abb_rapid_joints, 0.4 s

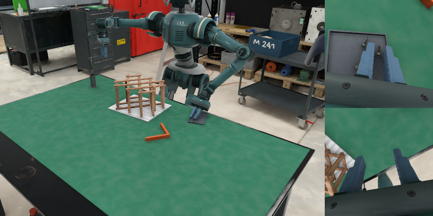R joints 87 66 -79 104 91 -98 58, 441 -339 280, 1 0 -100, -35 -94 0, 46. L joints 43 76 -107 113 -38 -48 -47, 379 373 21, 81 4 -59, 13 -98 11, 16. Torso joints 432. Base. Camera 1646 1191 821, -69 -58 -44, -64 76 1
T_ROB_R: MoveAbsJ [87.0,66.2,-78.8,104.0,90.7,-98.5,58.2], vmax, fine, tool0;
T_ROB_R: g_MoveTo 45.8;
T_ROB_L: MoveAbsJ [42.8,76.2,-106.8,113.2,-37.8,-47.9,-47.3], vmax, fine, tool0;
T_ROB_L: g_MoveTo 15.7;
Set_torso [431.9];
Set_base [0.0,0.0,0.0];

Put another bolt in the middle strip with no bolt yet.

T_ROB_R: MoveAbsJ [87.0,66.1,-78.8,103.9,90.6,-98.5,58.2], vmax, fine, tool0;
T_ROB_L: MoveAbsJ [42.5,75.6,-106.8,112.4,-38.2,-47.9,-46.7], vmax, fine, tool0;
T_ROB_L: g_MoveTo 15.0;
Set_base [0.0,0.2,0.0];
